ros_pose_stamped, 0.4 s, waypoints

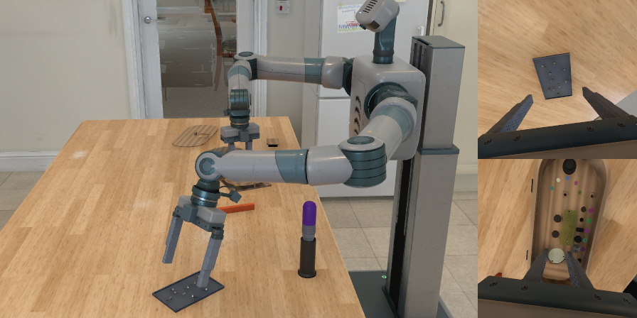R 505 -77 797, -1 0 -100, -94 -33 1, 46. L 661 605 827, 29 24 -93, -64 77 0, 128. Base. Camera 562 1777 1562, -3 -93 -36, -100 3 -1
right_pose: {position: {x: 0.5045, y: -0.0771, z: 0.7970}, orientation: {x: 0.817, y: -0.577, z: -0.005, w: 0.001}}
right_gripper: {position: 0.0460}
left_pose: {position: {x: 0.6611, y: 0.6048, z: 0.8267}, orientation: {x: -0.333, y: 0.923, z: 0.066, w: 0.179}}
left_gripper: {position: 0.1277}
base: {forward: 0.0000, left: 0.0000, turn_left: 0.000}

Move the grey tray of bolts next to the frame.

right_pose: {position: {x: 0.5038, y: -0.0825, z: 0.8368}, orientation: {x: 0.817, y: -0.577, z: -0.003, w: -0.002}}
right_gripper: {position: 0.0510}
left_pose: {position: {x: 0.6610, y: 0.6048, z: 0.8267}, orientation: {x: -0.333, y: 0.923, z: 0.066, w: 0.179}}
base: {forward: 0.0002, left: 0.0000, turn_left: 0.000}
